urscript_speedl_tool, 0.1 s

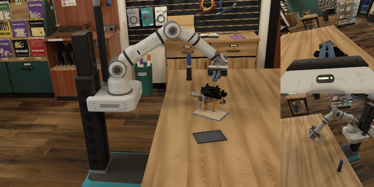R 384 546 1489, -38 19 -90, -92 2 39, 6. Base. Camera 758, -3 38 93, 100 7 0

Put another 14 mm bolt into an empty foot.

speedl(in_tool([-0.056, -0.026, -0.111, 0.56, 0.45, -0.07]), a=5)
rq_move(255)
set_base([0.000, 0.000, 0.00])
